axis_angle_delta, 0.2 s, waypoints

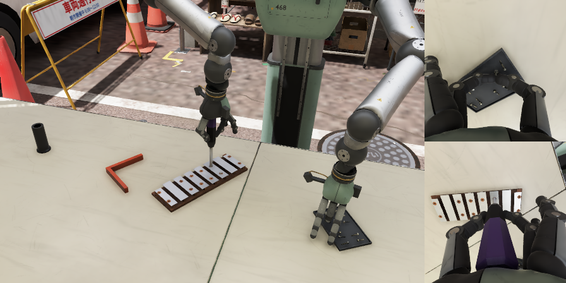R 504 -183 141, -9 -9 -99, -84 54 2, 21, tips 0 -20 143, 23 77 145, 0 19 145, -23 78 145. L 619 199 12, -1 -6 -100, -99 16 0, 0, tips 0 9 128, 23 -98 133, 0 -6 130, -23 -96 135. Base. Camera 1496 111 808, -80 -24 -56, -29 96 1

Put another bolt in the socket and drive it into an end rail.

right position: -0.2 -0.1 -0.6; rotation: -0.14 0.39 -0.91 0.6; gripper: 0.6; thumb: 0.0 2.3 -1.0; index: 0.0 0.0 0.0; middle: 0.0 -3.5 -1.8; ring: 0.0 0.0 0.0
left position: 0.0 0.1 1.4; rotation: 0.75 -0.48 -0.46 0.1; thumb: 0.0 -0.4 -0.2; index: 0.0 0.6 0.5; middle: 0.0 0.7 -0.4; ring: 0.0 0.5 0.4
base: 0.0 0.0 0.0
